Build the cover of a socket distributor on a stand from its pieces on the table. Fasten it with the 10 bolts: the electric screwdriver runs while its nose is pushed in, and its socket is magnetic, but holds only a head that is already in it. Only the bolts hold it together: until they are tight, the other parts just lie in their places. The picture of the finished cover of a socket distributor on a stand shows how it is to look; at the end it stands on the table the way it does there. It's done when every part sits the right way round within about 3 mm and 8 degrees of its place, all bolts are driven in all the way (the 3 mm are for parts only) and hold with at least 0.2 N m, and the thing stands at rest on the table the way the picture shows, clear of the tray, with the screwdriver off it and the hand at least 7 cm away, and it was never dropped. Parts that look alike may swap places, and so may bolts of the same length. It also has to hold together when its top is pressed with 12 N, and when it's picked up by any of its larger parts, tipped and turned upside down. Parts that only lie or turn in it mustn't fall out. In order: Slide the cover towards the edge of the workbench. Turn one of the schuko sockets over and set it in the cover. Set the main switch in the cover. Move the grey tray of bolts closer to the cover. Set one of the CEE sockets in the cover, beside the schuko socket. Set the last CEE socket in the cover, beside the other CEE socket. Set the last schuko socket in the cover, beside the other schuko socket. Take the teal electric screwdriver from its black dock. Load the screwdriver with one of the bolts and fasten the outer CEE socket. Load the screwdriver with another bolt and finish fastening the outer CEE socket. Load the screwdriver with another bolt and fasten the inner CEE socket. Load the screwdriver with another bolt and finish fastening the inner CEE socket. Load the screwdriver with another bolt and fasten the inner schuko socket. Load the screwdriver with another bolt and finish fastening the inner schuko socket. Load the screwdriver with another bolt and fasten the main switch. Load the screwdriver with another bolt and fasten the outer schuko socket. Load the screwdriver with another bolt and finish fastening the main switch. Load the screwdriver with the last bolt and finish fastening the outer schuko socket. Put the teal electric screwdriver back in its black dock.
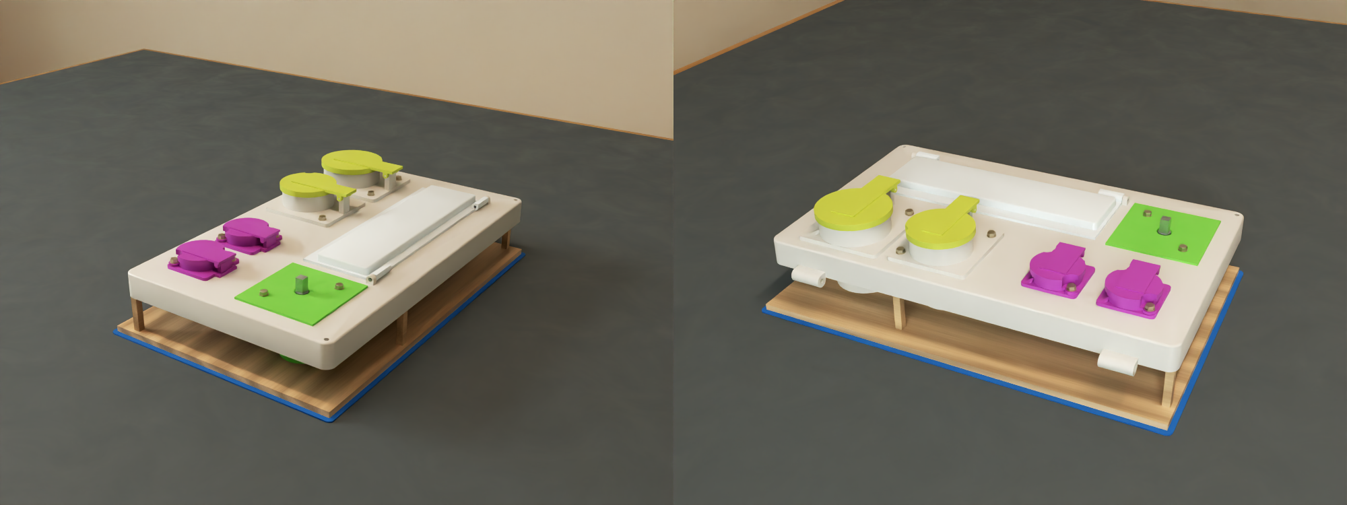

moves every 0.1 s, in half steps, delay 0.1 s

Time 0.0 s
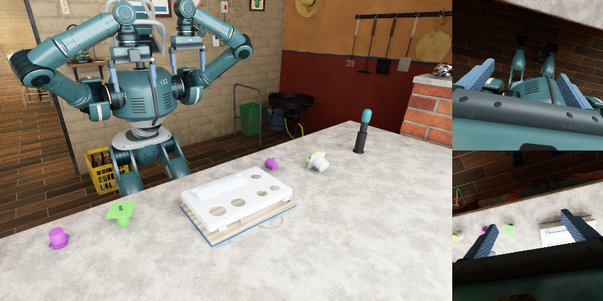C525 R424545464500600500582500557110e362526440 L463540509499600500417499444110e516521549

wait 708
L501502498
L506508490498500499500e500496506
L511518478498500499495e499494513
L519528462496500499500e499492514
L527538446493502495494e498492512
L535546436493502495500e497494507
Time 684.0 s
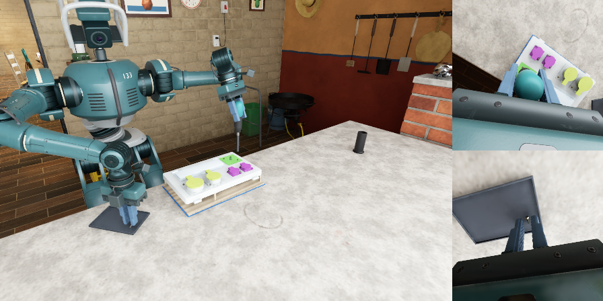C525 R427627397500600500596500474014e354554400 L512574472528594479442499418034e506551552

R492478476 L502470501
R495486481500502500500 L501478498
L500486500
R501498498
hold
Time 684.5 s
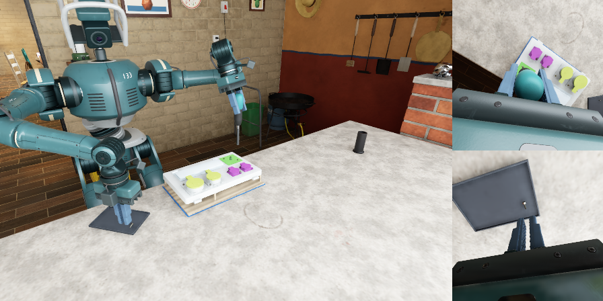C525 R426623393500600500596500472008e352553400 L512569472528594479442499418034e506550551

R500500500
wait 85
R500506504
R502516511500498500500
R503526514500496500500
R504532512500496500500
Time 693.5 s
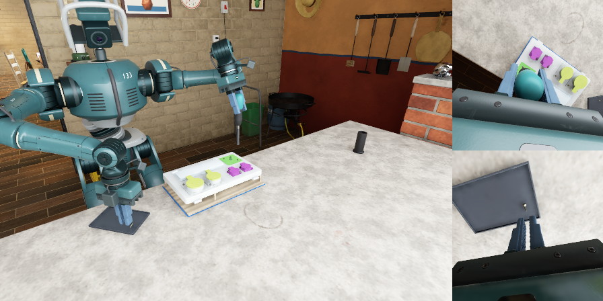C525 R426626394500600500596500473008e353554400 L512569472528594479442499418034e506550551

R502530507
R499522502
R500512500
hold
hold
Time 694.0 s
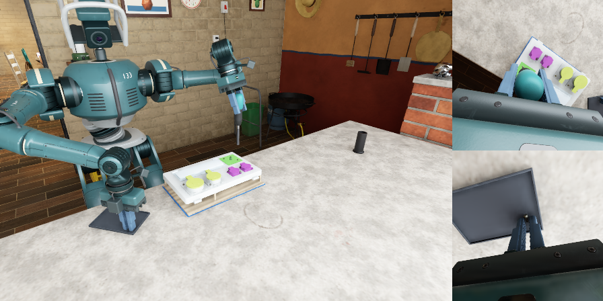C525 R426631396500600500597500474009e354557401 L512569472528594479442499418034e506550551

R500502500500500500491
hold
hold
hold
hold
hold
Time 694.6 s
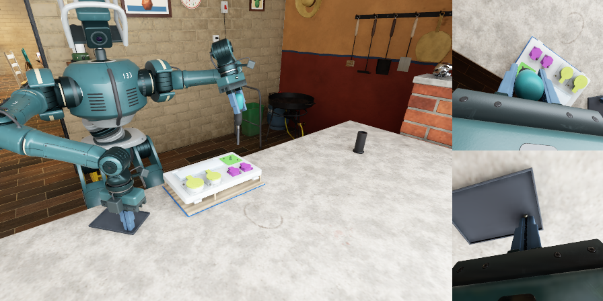C525 R426631396500600500597500475002e354557401 L512569472528594479442499418034e506550551

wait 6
R500500500 L496498499
R499488502 L487500490499500502500
R497476503506506496500 L474500479496500505500
R485480511521522485500 L455500467493500508500
R471490521538538474500 L438502455491500512500
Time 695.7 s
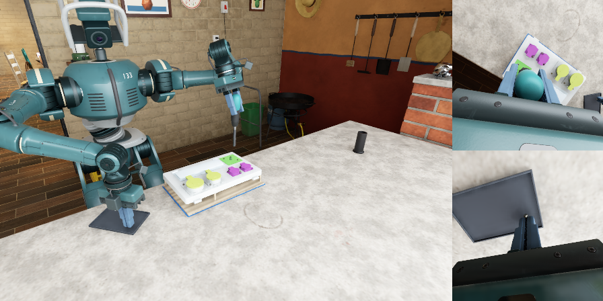C525 R425628397505600506594497467002e349556399 L506569468525594476443495418034e506550547

R461494528552550465500 L423506444490500513500
R459494527558556460500 L414508439490500515500
R465492525552552465500 L411512437489500517500
R471490521544544470500 L411518437489500517500
R480492514533532476500e431518518 L415522437487502516500e492508443
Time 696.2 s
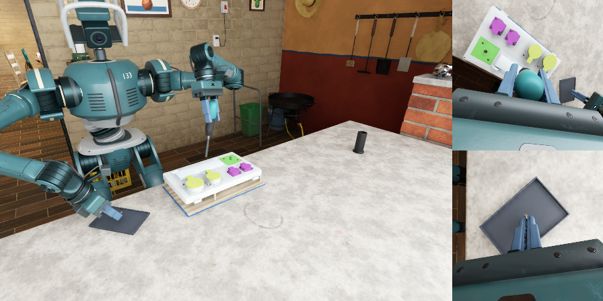C525 R415626404548579538566496425002e318567401 L483573451511594468445479419034e506552531

R486496508521520485500 L416524435487502516500
R492498503511510494500 L418528436487500516500
L419530437488500515500
L418532440490500515500
L419534443489500517500
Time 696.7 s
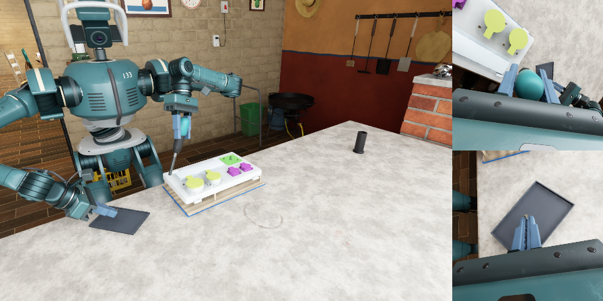C525 R413626405557572540558499419002e312568403 L460581434497590457449462423034e502557514

L422538442487500516500
L427540439488500515500
L434538444490500513500
L445534455492500510500
L459524467493500508500
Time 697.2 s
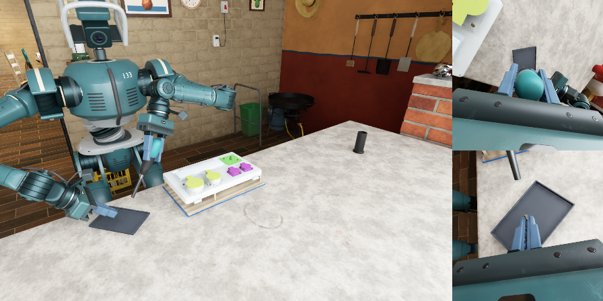C525 R413626405557572540559499419002e312568403 L440592419485585449455449427034e494566501

L472514478493500506500
L487506490
hold
hold
hold
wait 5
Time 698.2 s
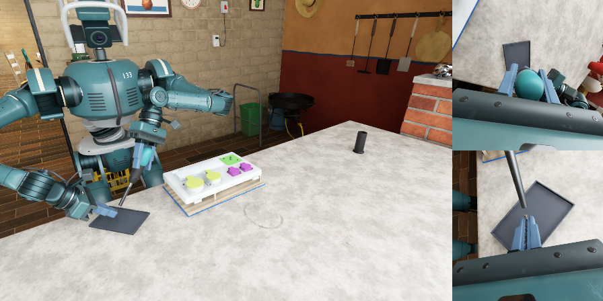C525 R413626405557572540559499419002e312568403 L436594416483583447457445428034e493568498

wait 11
R501500503504504501500
R503498503510508506500
R503494503515512510500
R505492504520518514500
R505492504520518514500
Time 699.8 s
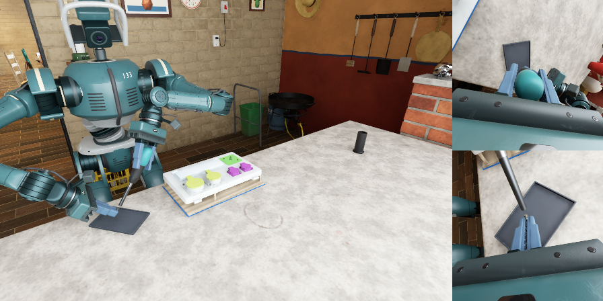C525 R414625405556571543550513414002e314568402 L436594416483583447457445428034e493568498

R505490504515512512500
R503490503508506507500
R503492503
R502494505
R500496506
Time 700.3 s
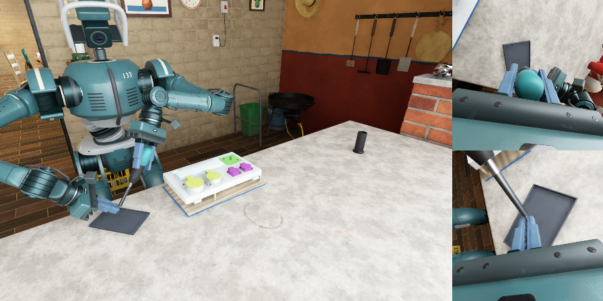C525 R414623406554571545544522413002e315566402 L436594416483583447457446428034e493568499

R500496504492494493500
R502496501481484484500 L499502497
R503498497478478481500 L500504500516472513500
R507498494479480483500 L500506504539434528500
R507498494485488488500 L497506507550412537500
